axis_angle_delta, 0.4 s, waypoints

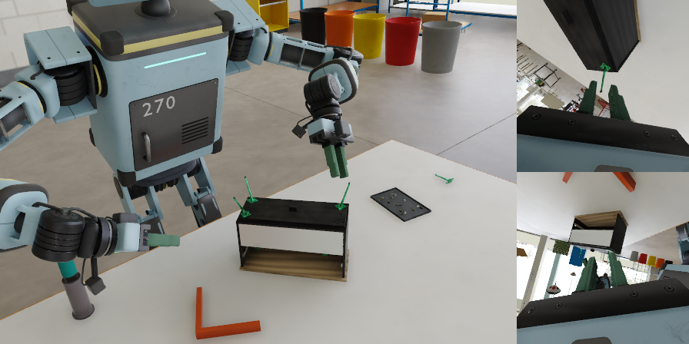R 466 -235 203, 1 86 -50, -88 -23 -42, 22. L 521 182 216, 61 -34 -72, 0 91 -42, 22. Base. Camera 1137 -484 716, -72 51 -48, 61 79 -7

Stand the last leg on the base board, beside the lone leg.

right position: 0.0 0.0 0.0
left position: -0.8 7.6 -2.6; rotation: -0.52 0.37 0.77 24.5; gripper: 3.0
base: 0.0 0.0 0.0
